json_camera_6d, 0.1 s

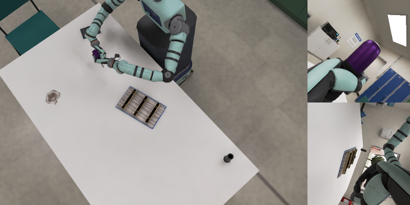R -382 -292 2022, -18 97 17, 95 22 -23, 0, tips 15 34 90, 16 45 91, 5 37 59. L -371 -324 1763, -52 -84 15, 85 -50 18, 0, tips 30 -52 87, 16 -29 66, 5 -26 63. Base. Camera 1909, -5 -34 -94
{"right": {"position": [-0.382, -0.292, 2.022], "rotation": [0.257, -0.122, 0.959, 0.949, 0.217, -0.227], "gripper": 0.000, "thumb": [0.015, 0.034, 0.090], "index": [0.016, 0.045, 0.091], "middle": [0.005, 0.037, 0.059]}, "left": {"position": [-0.371, -0.324, 1.763], "rotation": [0.078, -0.227, -0.971, 0.848, -0.496, 0.184], "gripper": 0.000, "thumb": [0.030, -0.052, 0.087], "index": [0.016, -0.029, 0.066], "middle": [0.005, -0.026, 0.063]}, "base": [0.000, 0.000, 0.000]}

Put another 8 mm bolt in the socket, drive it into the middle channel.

{"right": {"position": [-0.366, -0.263, 1.998], "rotation": [0.159, -0.059, 0.985, 0.982, 0.111, -0.152], "gripper": 0.000, "thumb": [0.015, 0.034, 0.090], "index": [0.016, 0.043, 0.091], "middle": [0.005, 0.037, 0.058]}, "left": {"position": [-0.373, -0.332, 1.761], "rotation": [0.069, -0.219, -0.973, 0.879, -0.448, 0.163], "gripper": 0.000, "thumb": [0.028, -0.063, 0.080], "index": [0.017, -0.037, 0.042], "middle": [0.005, -0.039, 0.046]}, "base": [0.000, 0.000, 0.000]}
